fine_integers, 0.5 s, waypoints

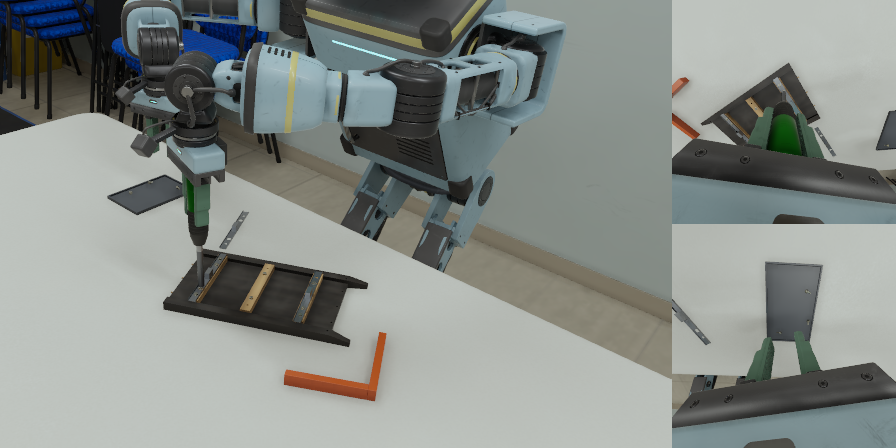R 423 -300 862, 0 0 -100, 27 -96 0, 30. L 620 25 925, 0 0 -100, -33 -94 0, 31. Base. Camera 1243 747 1461, -70 -51 -50, -62 78 8
42350,-30008,86247,-31107,-4350,-17,2969,62012,2462,92469,-30966,5242,7,3070,0,0,0

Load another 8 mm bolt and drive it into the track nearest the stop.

42331,-30013,86255,-31105,-4351,-20,2912,62011,2575,92302,-30970,5236,10,0,-1,-3,0
